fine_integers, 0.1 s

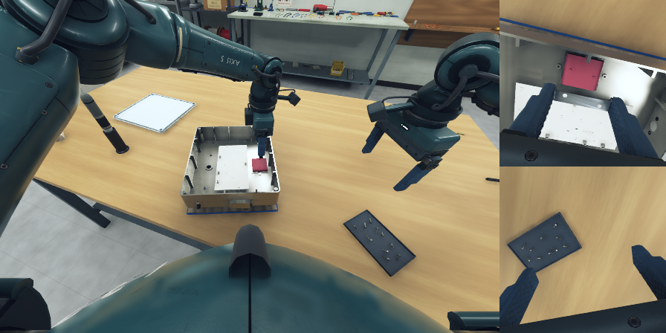R 378 -298 198, 0 0 -100, 98 18 0, 102. L 522 -32 136, 0 0 -100, -100 -4 0, 60. Base. Head 0 48. Camera 108 0 495, 67 0 -74, 0 -100 0
37845,-29833,19772,20157,24092,49,10237,52172,-3190,13643,22671,-21729,-19,5965,0,0,0,4,8386

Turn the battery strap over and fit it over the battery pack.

37846,-29834,19771,20157,24091,49,10237,52172,-3241,13093,22673,-21728,-19,4660,8,5,0,8,8385
